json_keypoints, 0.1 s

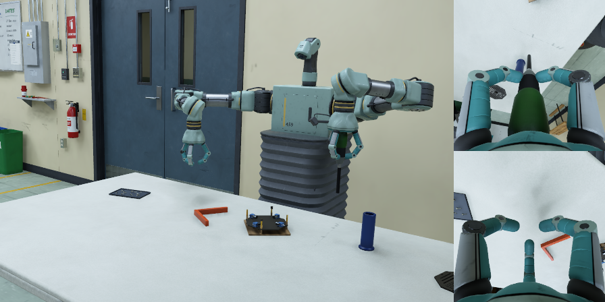R 439 -302 148, -1 0 -100, 8 100 0, 36, tips 0 -26 132, 22 13 132, -23 13 132. L 489 339 272, 0 0 -100, -58 -82 0, 24, tips 0 19 132, 17 -10 131, -17 -10 132. Base. Camera 1808 831 538, -80 -57 -18, -58 81 3
{"right": {"points": [440.1, -302.4, 267.7, 437.3, -329.7, 147.6, 441.6, -274.0, 147.9], "thumb": [0.0, -26.1, 132.4], "index": [22.2, 12.9, 132.4], "middle": [-22.5, 13.0, 132.5]}, "left": {"points": [489.0, 339.0, 391.6, 476.6, 321.1, 271.5, 501.7, 356.6, 271.6], "thumb": [0.0, 19.4, 131.6], "index": [17.2, -10.4, 131.3], "middle": [-17.1, -9.8, 131.8]}, "base": [0.0, 0.0, 0.000]}

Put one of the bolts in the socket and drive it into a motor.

{"right": {"points": [441.0, -300.6, 267.9, 438.5, -328.4, 147.8, 442.8, -272.4, 147.9], "index": [22.8, 13.5, 132.4], "middle": [-22.6, 13.3, 132.4]}, "left": {"points": [490.1, 340.9, 391.0, 481.8, 328.8, 271.1, 498.4, 352.3, 271.0], "thumb": [0.0, 3.5, 119.7], "index": [-4.6, 2.5, 113.1], "middle": [5.0, 2.1, 113.8]}, "base": [-1.1, -55.8, 0.000]}
